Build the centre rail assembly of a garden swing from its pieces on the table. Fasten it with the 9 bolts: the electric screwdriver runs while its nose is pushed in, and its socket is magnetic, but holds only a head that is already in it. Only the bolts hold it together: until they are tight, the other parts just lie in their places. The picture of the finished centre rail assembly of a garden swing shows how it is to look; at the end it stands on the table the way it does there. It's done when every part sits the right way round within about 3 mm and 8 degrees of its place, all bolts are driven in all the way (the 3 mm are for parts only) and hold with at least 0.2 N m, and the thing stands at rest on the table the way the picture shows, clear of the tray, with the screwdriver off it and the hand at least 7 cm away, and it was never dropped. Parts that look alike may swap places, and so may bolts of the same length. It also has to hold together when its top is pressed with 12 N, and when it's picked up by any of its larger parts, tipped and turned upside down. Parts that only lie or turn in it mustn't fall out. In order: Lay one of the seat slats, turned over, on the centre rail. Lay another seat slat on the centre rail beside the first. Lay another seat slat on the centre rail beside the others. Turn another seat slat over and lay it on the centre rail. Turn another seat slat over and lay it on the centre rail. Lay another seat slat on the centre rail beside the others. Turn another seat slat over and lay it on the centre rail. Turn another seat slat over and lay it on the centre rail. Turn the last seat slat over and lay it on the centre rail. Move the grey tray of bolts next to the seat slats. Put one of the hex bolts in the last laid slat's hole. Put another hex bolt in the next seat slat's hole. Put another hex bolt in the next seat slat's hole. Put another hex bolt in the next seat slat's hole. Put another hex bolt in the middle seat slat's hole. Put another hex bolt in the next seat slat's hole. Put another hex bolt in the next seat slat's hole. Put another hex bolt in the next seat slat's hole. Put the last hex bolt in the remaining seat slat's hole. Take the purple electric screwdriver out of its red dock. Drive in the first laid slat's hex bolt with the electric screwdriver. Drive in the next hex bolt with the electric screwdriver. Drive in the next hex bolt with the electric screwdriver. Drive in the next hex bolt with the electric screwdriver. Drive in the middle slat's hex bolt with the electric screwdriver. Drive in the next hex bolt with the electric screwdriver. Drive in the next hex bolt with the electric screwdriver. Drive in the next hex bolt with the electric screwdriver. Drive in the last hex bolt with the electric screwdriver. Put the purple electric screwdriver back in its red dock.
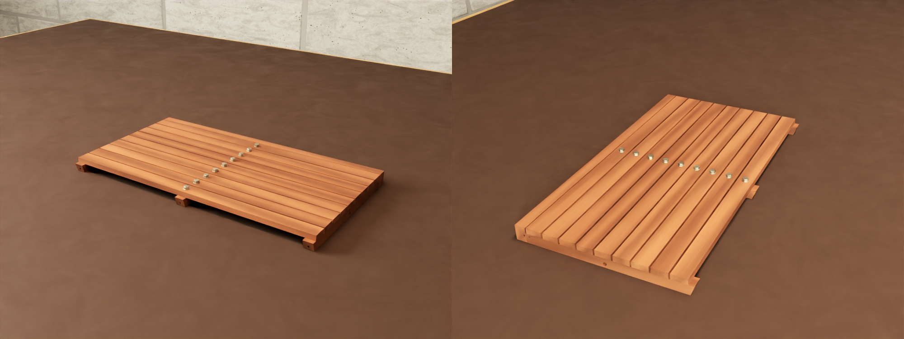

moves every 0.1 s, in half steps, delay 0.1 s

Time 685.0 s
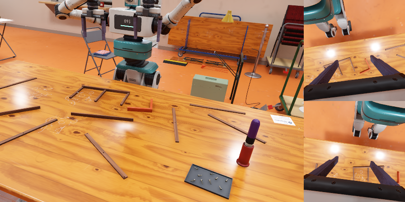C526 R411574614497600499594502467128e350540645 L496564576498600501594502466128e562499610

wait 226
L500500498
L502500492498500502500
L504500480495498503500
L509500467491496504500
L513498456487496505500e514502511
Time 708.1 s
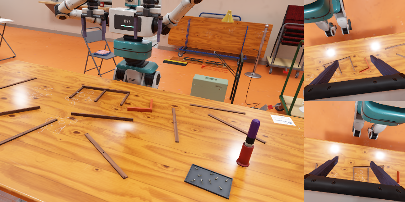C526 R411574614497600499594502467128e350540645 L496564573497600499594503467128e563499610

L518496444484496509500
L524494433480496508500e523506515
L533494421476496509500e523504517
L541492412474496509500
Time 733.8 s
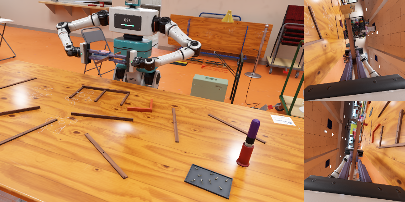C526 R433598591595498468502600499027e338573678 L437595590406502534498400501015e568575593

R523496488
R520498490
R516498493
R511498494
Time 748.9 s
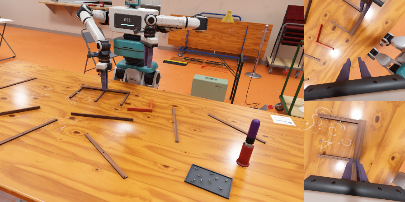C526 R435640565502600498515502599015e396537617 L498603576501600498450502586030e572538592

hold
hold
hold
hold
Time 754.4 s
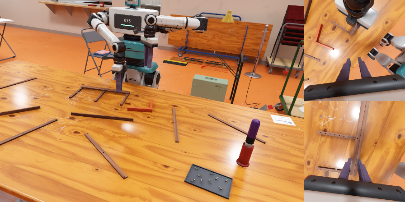C526 R458640561501600497515502599026e412547615 L498603576501600498450502586030e571538592

R498500500
R498498498
R500498498
hold
R502500500500500500490
hold
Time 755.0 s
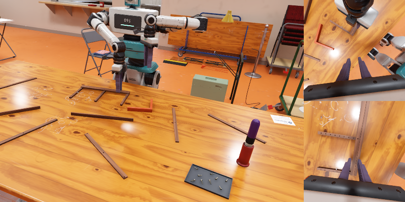C526 R457640561501600497515502599026e412547615 L498603576501600498450502586030e571538592

hold
hold
R500500500500500500508
hold
hold
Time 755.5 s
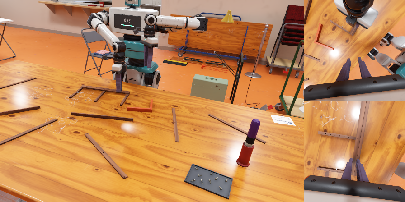C526 R458640561501600498515502599016e413547615 L498603576501600498450502586030e571538592

hold
hold
hold
R500496500500500500505
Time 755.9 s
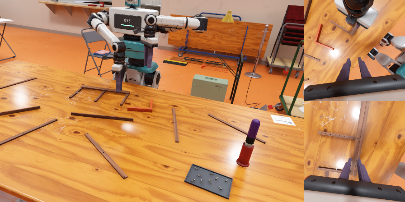C526 R458640561501600498515502599024e413547615 L498603576501600498450502586030e571538592

R498488500
R491480502500500500505
R474480505
R458482506500500500504
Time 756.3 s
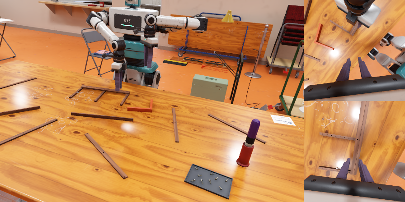C526 R456637561501600497515502599034e411545615 L498603576501600498450502586030e571538592

R447484507
R443488511500500500504
R439488510
R441490508
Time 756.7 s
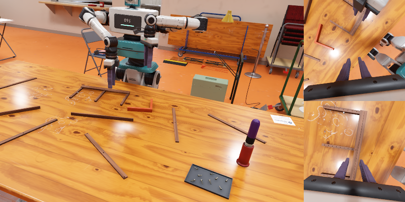C526 R444634563501600497515503599042e400540616 L498603576501600498450502586030e571538592

R456492507
R470494506
R485498503502500500500
R496500501502500500505
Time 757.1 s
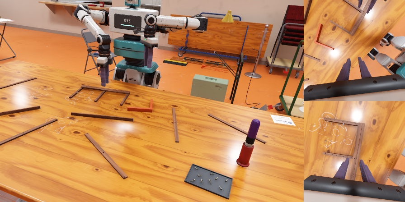C526 R435632564501600497515503599042e392537618 L498603576501600498450502586030e572538592

hold
hold
hold
R500500500500500500497
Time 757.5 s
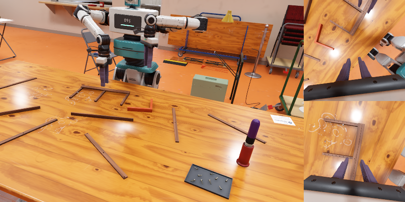C526 R435632565501600498515502599047e391537618 L498603576501600498450502586030e571538592

hold
hold
hold
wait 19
R509500498500500500495
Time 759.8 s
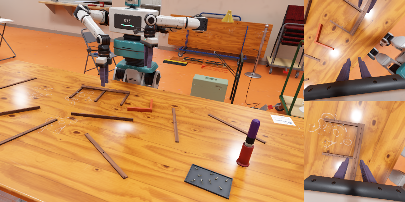C526 R435632565501600498515502599044e391537618 L498603576501600498450502586030e571538592

R530504492
R553510489500500500487
R574514489
R578516488500500500495
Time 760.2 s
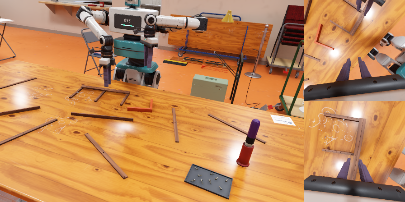C526 R442633563501600498515502599031e397539617 L498603576501600498450502586030e571538592

R568520490
R547522491
R524520495
R509516498
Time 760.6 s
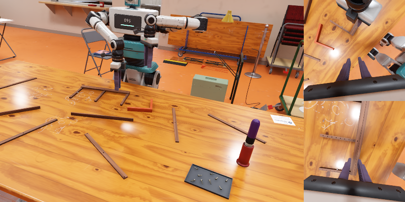C526 R456637561501600498515501599026e411546615 L498603576501600498450502586030e571538592

R502512498
R500508500
R500506500
hold
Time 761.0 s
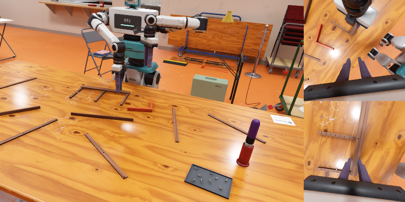C526 R457640561501600498515502599026e413548615 L498603576501600498450502586030e571538592

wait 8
R500500500
hold
R500500500500500500490
hold
hold
hold
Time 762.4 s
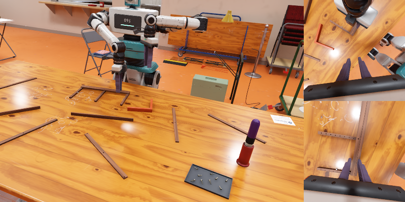C526 R457640561501600498515502599016e413548615 L498603576501600498450502586030e571538592

R502500500500500500508
hold
R500500500
hold
R498498500500500500505
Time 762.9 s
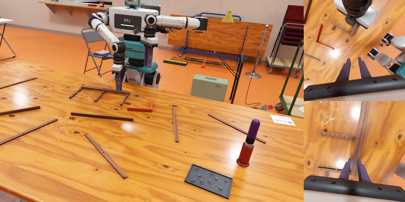C526 R458640561501600498515502599024e413548615 L498603576501600498450502586030e571538592

R498488502
R491480502500500500504
R477480503
R460482506500500500505
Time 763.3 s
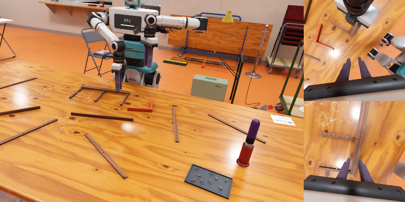C526 R457638561501600498515502599033e411546615 L498603576501600498450502586030e571538592

R445484507
R439486508500500500504
R440488512
R447488511
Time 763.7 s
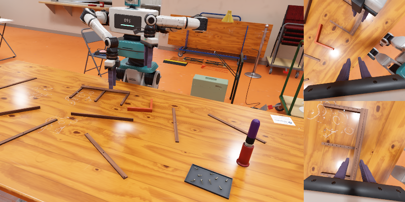C526 R446634563501600497515502599042e400541616 L498603576501600498450502586030e571538592

R458492508
R471494504
R485498503
R496500501500500500505
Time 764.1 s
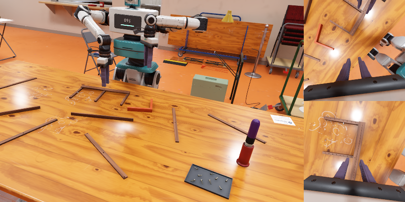C526 R436632564501600497515502599042e392538618 L498603576501600498450502586030e572538592

hold
R500500500
R500500500500502500497
hold
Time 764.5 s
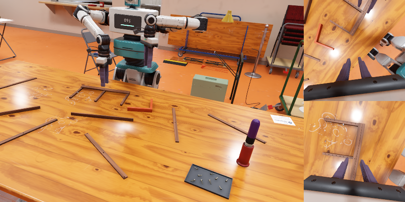C526 R435632564502600497515502599047e391538618 L498603576501600498450502586030e571538592

hold
hold
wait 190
R498498502500498500500
R492488507500492500500
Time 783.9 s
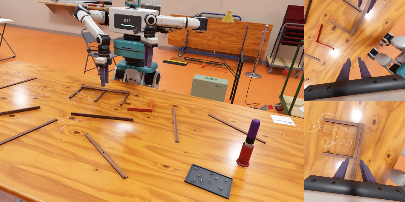C526 R435632564502600497516502599044e391538618 L498603576501600498450502586030e571538592

R485480513500484500500
R477478522500476500500
R470478528500468500500
R462478535502460500500
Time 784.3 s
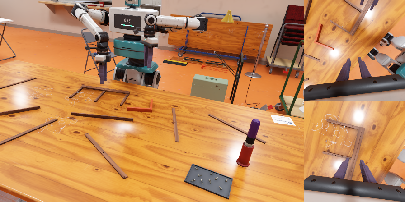C526 R432629567502600497504503600044e386534620 L498603576501600498450502586030e571538592

R459478540502456500500
R460480543500456500500
R463480541500456500500
R463482541502456500500
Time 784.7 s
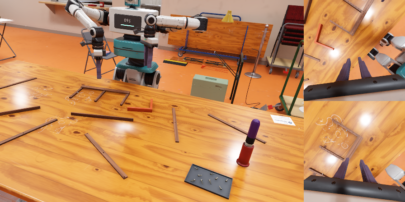C526 R423624576503600498472503596044e375530626 L498603576501600498450502586030e572538592

R459482540502458500500
R461482541502458500500
R463480539502456500500
R461480539500456500500
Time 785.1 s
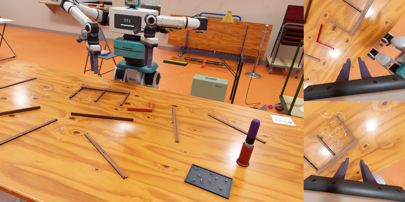C526 R414620585503600499441503581044e364527634 L498603576501600498450502586030e572538592

R459480539500456500500
R461480539502456500500
R463480539502456502500
R461480539500456502500
